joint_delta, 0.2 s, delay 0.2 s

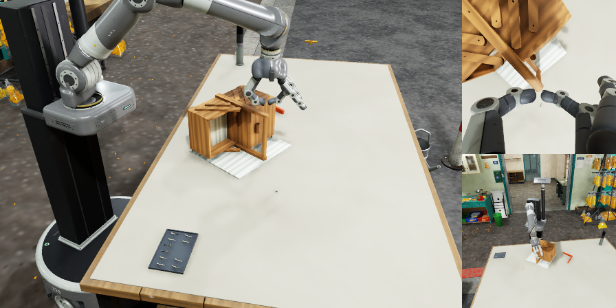R joints -15 38 6 69 -24 89 -39, 669 230 227, -6 8 -99, 85 53 -1, 7, tips 0 -17 157, 30 113 165, 0 13 159, -30 118 163. Torso joints 674. Base. Camera 1168 -934 855, -40 73 -55, 88 48 0

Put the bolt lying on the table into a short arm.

R573546506490549434455498t500501500i500500500m500499500r500496503 B500500500
